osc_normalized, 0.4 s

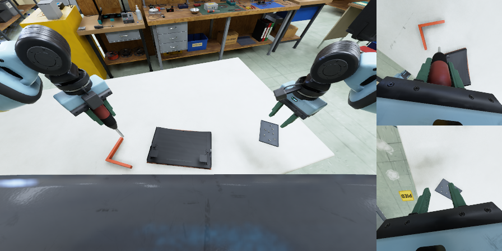R 424 -326 1002, 0 0 -100, 91 42 0, 44. L 410 276 1033, -1 -1 -100, 80 -60 0, 36. Base. Head 0 56. Camera 152 1 1364, 56 0 -83, 0 -100 0

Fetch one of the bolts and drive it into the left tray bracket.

[0.124, -0.261, -0.408, 0.001, -0.007, -0.260, 0.47, -0.073, -0.384, 0.122, 0.000, 0.005, -0.587, 1.00, 0.000, 0.000, 0.000, 0.000, 0.000]
